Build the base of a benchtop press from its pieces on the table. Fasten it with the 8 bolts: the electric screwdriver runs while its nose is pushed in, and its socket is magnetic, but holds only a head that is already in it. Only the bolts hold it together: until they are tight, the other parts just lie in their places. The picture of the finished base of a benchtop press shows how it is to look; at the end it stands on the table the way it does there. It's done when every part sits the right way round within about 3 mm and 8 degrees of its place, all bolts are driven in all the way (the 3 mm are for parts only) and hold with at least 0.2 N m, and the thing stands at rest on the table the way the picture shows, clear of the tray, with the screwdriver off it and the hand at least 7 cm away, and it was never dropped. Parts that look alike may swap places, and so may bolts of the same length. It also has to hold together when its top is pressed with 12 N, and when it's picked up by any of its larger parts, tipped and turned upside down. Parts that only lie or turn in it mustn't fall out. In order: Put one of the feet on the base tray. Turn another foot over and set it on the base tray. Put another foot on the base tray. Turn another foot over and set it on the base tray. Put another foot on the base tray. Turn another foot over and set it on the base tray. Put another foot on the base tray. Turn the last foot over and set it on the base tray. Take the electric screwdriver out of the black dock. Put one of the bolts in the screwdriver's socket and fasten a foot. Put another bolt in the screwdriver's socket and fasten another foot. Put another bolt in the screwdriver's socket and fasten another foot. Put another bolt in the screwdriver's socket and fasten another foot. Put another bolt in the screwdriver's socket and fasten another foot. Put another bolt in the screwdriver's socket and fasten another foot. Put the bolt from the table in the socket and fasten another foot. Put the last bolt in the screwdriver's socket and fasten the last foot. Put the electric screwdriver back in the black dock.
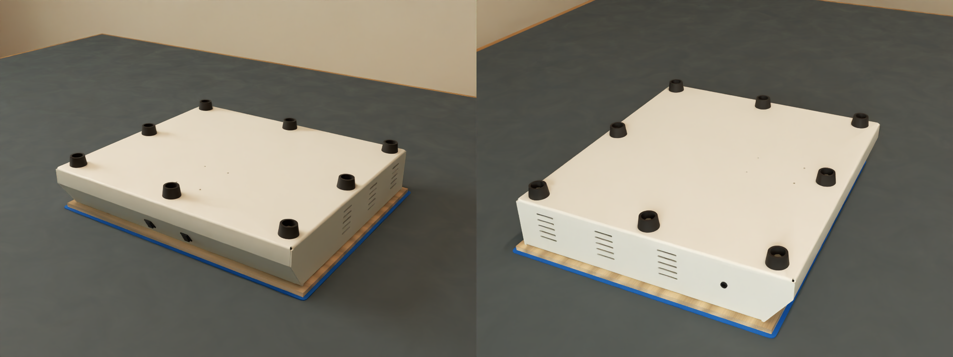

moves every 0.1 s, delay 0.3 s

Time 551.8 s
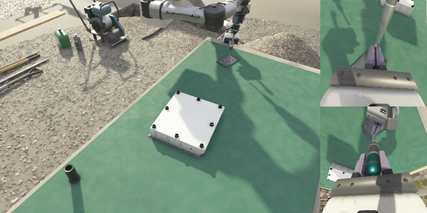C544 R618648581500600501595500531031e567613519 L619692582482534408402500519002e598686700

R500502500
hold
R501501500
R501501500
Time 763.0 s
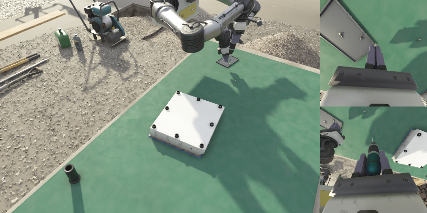C544 R599645519501600500501500400031e536614469 L614707566537592489487494401002e652646629

R509500505500484500500 L504493483495512488500
R508499505500484500500 L503493482495512487500
R508499505500484500500e509497504 L503493483495512487500
R509499505500485500500 L503493483495513488500
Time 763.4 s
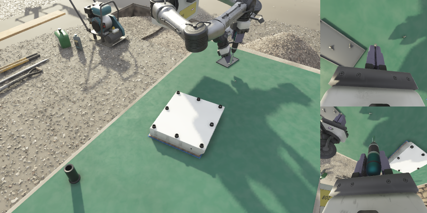C544 R603645521501600500525500403031e540615471 L616704558550583475467492406002e652643622

R510499505500485500500 L503493482495513489500
R509500505500484500500 L503493482494513489500
R509500505500484500500 L503493482493512489500
R509500505500485500500 L502493482492512489500
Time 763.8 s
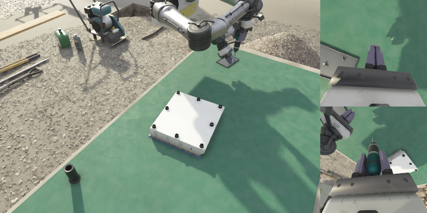C544 R606645523501600501547500412031e544614473 L617701551559570459448494415002e651639617

R509500505500485499500 L502492482492513489500e499490492
R509500505500484499500 L502492482492513490500
R509499504500484500500 L502492483491513491500
R509499505500484500500 L501492484491512492500
